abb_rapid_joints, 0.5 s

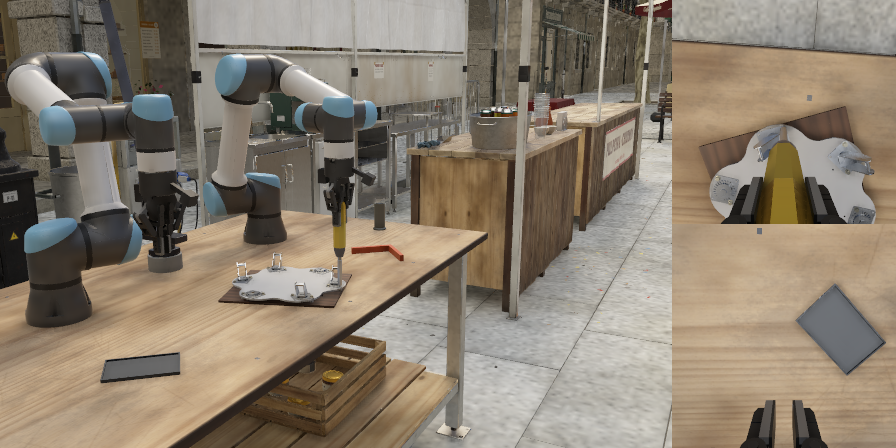R joints -23 -19 122 104 90 -23, 429 -430 232, 0 0 -100, 0 -100 0, 12. L joints 24 21 86 107 90 28, 579 42 209, 0 -1 -100, 7 -100 1, 29. Camera 1423 -1412 576, -49 84 -23, 86 50 -2
T_ROB_R: MoveAbsJ [-22.7,-18.5,122.4,103.8,90.2,-22.5], vmax, fine, tool0;
T_ROB_R: g_MoveTo 12.0;
T_ROB_L: MoveAbsJ [23.8,20.8,85.9,106.8,89.6,27.7], vmax, fine, tool0;
T_ROB_L: g_MoveTo 29.4;

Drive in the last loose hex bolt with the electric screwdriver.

T_ROB_L: MoveAbsJ [23.9,20.7,86.8,108.0,89.7,27.7], vmax, fine, tool0;
T_ROB_L: g_MoveTo 15.3;
